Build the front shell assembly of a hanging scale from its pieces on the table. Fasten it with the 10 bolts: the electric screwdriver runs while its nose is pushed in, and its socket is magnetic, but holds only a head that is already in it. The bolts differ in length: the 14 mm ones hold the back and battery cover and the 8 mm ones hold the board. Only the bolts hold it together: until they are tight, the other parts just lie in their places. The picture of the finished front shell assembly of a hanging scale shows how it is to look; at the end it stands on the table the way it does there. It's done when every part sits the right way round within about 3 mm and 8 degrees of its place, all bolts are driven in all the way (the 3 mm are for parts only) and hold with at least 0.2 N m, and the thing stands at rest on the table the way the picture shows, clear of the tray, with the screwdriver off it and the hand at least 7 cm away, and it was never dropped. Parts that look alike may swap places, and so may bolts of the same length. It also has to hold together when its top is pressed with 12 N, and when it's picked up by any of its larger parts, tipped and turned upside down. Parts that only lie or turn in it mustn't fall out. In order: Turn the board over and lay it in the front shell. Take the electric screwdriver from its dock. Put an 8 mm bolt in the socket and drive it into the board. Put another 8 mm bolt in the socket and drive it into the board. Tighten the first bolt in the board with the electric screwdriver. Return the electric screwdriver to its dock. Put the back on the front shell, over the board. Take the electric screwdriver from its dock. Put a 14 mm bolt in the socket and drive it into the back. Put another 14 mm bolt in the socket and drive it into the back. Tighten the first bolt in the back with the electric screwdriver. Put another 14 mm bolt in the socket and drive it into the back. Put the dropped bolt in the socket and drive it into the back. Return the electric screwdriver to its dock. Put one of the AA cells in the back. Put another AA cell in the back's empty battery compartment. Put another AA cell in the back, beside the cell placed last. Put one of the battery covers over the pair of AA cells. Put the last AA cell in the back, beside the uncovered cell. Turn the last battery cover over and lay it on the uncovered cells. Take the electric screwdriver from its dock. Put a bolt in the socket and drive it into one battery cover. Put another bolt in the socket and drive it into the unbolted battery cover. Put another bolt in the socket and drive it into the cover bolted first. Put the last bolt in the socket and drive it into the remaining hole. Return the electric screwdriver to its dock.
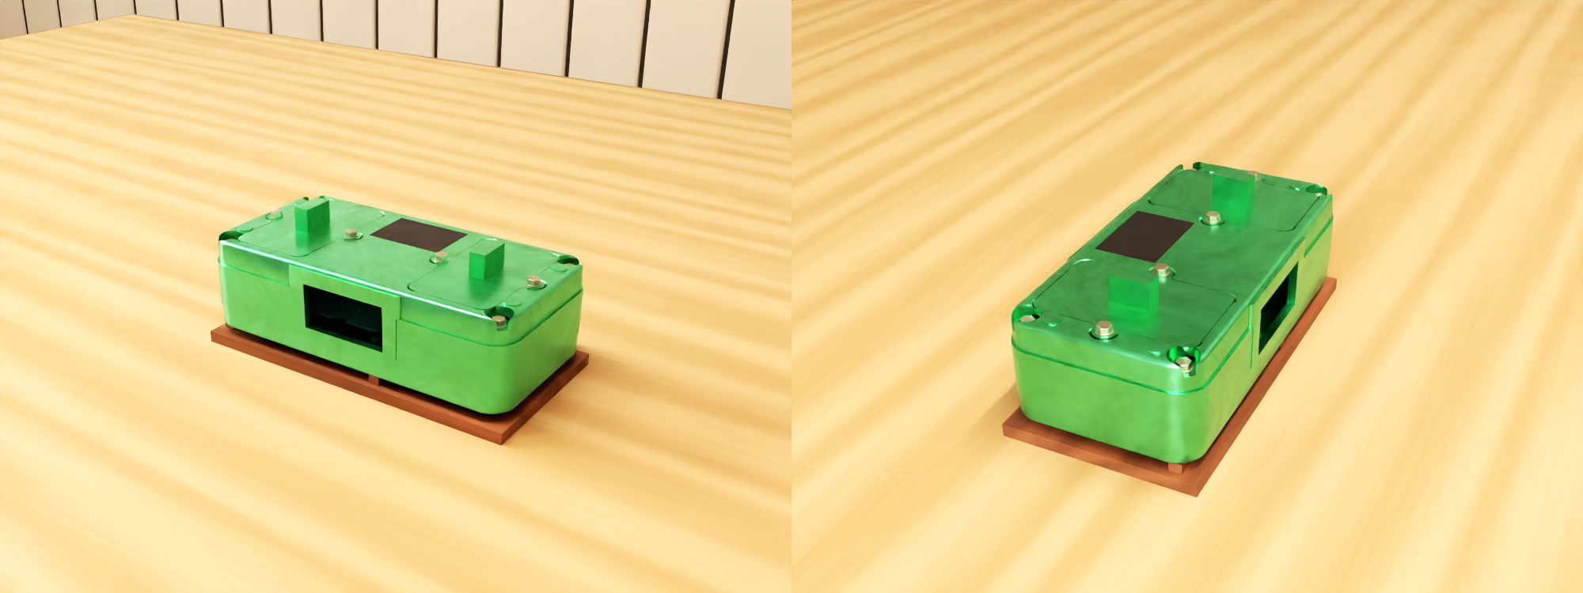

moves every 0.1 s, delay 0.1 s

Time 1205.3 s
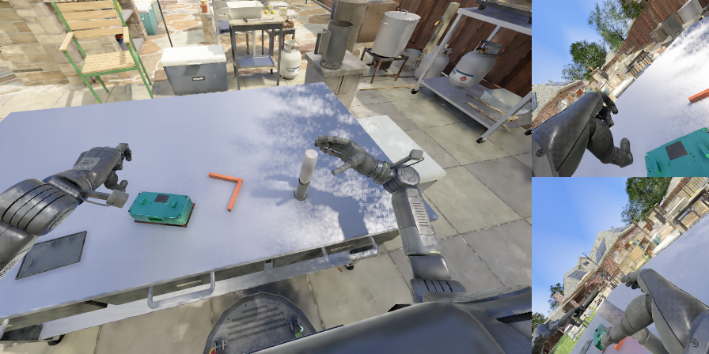C551 R546598349403493478479483596096t515488623i521606624m504606626r488607622l472602604e593621261 L410600336491588546497546411032t516486609i516421609m506456574r490460566l478461559e372590228 E487548

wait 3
R495499498
R489499497
R478499494
R470499492e493506493
R463499491
